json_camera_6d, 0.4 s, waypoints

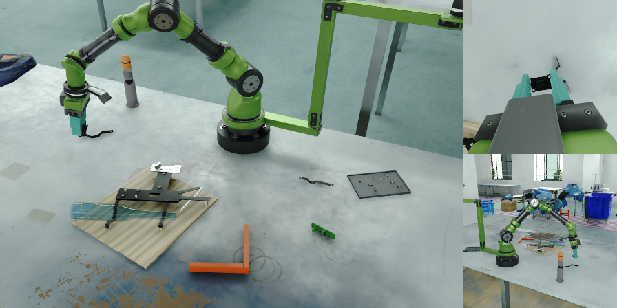R -469 -84 1317, -17 76 62, 1 -63 77, 39. Camera 787, 0 -80 -60
{"arm": {"position": [-0.469, -0.084, 1.317], "rotation": [-0.985, -0.139, -0.106, 0.006, -0.632, 0.775], "gripper": 0.039}}

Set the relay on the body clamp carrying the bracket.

{"arm": {"position": [-0.410, -0.039, 1.249], "rotation": [-0.895, 0.108, -0.433, -0.427, -0.492, 0.759], "gripper": 0.033}}
